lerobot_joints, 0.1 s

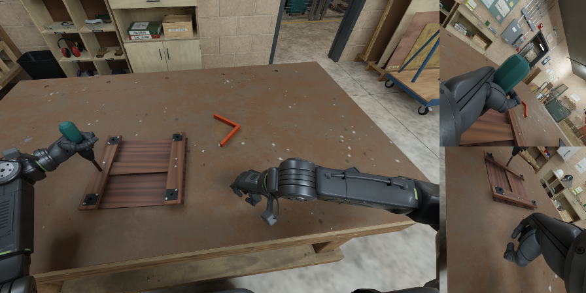R joints 45 58 -71 138 39 -64 37, 369 -107 82, -1 -1 -100, 73 68 -1, 4, tips 15 27 90, 15 51 91, 6 36 62, -8 34 56, -18 32 50. L joints 18 30 12 77 110 -70 10, 551 288 181, 0 -100 -2, -100 0 -4, 0, tips 12 -38 97, 18 -23 95, 6 -33 65, -8 -32 64, -19 -31 62. Torso joints 680. Base. Camera 128 -11 587, 65 -8 -75, -12 -99 0
{"right_j1.pos": 45.3, "right_j2.pos": 57.9, "right_j3.pos": -70.6, "right_j4.pos": 138.4, "right_j5.pos": 39.4, "right_j6.pos": -63.6, "right_j7.pos": 36.9, "right_grip.pos": 5, "right_thumb_x.pos": 14.7, "right_thumb_y.pos": 27.2, "right_thumb_z.pos": 90.4, "right_index_x.pos": 15.4, "right_index_y.pos": 51.1, "right_index_z.pos": 91.1, "right_middle_x.pos": 5.6, "right_middle_y.pos": 36.2, "right_middle_z.pos": 62.0, "right_ring_x.pos": -8.0, "right_ring_y.pos": 34.0, "right_ring_z.pos": 55.6, "right_little_x.pos": -18.3, "right_little_y.pos": 32.4, "right_little_z.pos": 50.3, "left_j1.pos": 18.1, "left_j2.pos": 29.7, "left_j3.pos": 11.8, "left_j4.pos": 76.5, "left_j5.pos": 110.0, "left_j6.pos": -70.3, "left_j7.pos": 9.5, "left_grip.pos": 0, "left_thumb_x.pos": 11.7, "left_thumb_y.pos": -37.7, "left_thumb_z.pos": 96.6, "left_index_x.pos": 17.9, "left_index_y.pos": -22.8, "left_index_z.pos": 94.5, "left_middle_x.pos": 5.6, "left_middle_y.pos": -33.3, "left_middle_z.pos": 64.6, "left_ring_x.pos": -8.3, "left_ring_y.pos": -31.9, "left_ring_z.pos": 63.6, "left_little_x.pos": -18.7, "left_little_y.pos": -31.1, "left_little_z.pos": 62.4, "t1.pos": 679.7, "forward.pos": 0.0, "left.pos": 0.0, "turn_left.pos": 0.0}

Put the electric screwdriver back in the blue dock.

{"right_j1.pos": 45.4, "right_j2.pos": 57.7, "right_j3.pos": -70.5, "right_j4.pos": 138.2, "right_j5.pos": 39.6, "right_j6.pos": -63.7, "right_j7.pos": 36.9, "right_grip.pos": 5, "right_thumb_x.pos": 15.2, "right_thumb_y.pos": 27.6, "right_thumb_z.pos": 90.5, "right_index_x.pos": 15.4, "right_index_y.pos": 51.1, "right_index_z.pos": 91.1, "right_middle_x.pos": 5.5, "right_middle_y.pos": 36.1, "right_middle_z.pos": 62.0, "right_ring_x.pos": -8.0, "right_ring_y.pos": 34.0, "right_ring_z.pos": 55.7, "right_little_x.pos": -18.2, "right_little_y.pos": 32.4, "right_little_z.pos": 50.4, "left_j1.pos": 18.1, "left_j2.pos": 29.2, "left_j3.pos": 12.0, "left_j4.pos": 75.5, "left_j5.pos": 110.4, "left_j6.pos": -70.6, "left_j7.pos": 9.1, "left_grip.pos": 0, "left_thumb_x.pos": 23.2, "left_thumb_y.pos": -56.4, "left_thumb_z.pos": 88.1, "left_index_x.pos": 20.9, "left_index_y.pos": -5.8, "left_index_z.pos": 78.5, "left_middle_x.pos": 5.8, "left_middle_y.pos": -34.2, "left_middle_z.pos": 59.0, "left_ring_x.pos": -8.7, "left_ring_y.pos": -33.9, "left_ring_z.pos": 55.0, "left_little_x.pos": -18.0, "left_little_y.pos": -33.2, "left_little_z.pos": 50.2, "t1.pos": 679.2, "forward.pos": 0.0, "left.pos": -0.1, "turn_left.pos": 0.0}
